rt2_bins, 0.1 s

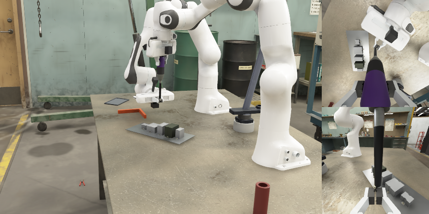R 389 -166 885, -17 98 0, 98 17 0, 3. L 387 -151 1081, 1 -1 -100, -75 -66 0, 37. Camera 793 1524 1346, -23 -93 -27, -97 23 1

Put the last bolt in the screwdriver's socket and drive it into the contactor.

0 128 128 128 128 128 128 237 127 127 132 128 128 128 255
